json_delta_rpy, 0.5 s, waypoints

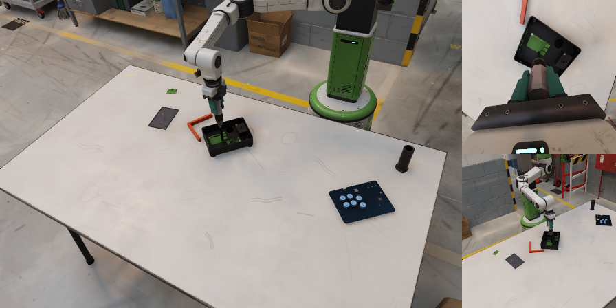R 801 -307 966, 0 1 -100, -100 8 0, 33. Base. Camera 1725 373 1897, -56 -39 -73, -49 87 -9

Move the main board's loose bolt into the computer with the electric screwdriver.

{"arm": {"position": {"x": 0.1, "y": 0.9, "z": -0.2}, "rotation": {"roll": 0.0, "pitch": 0.1, "yaw": 0.0}, "grip": 0.00}, "base": {"forward": 0.0, "left": 0.2, "turn_left": 0.0}}
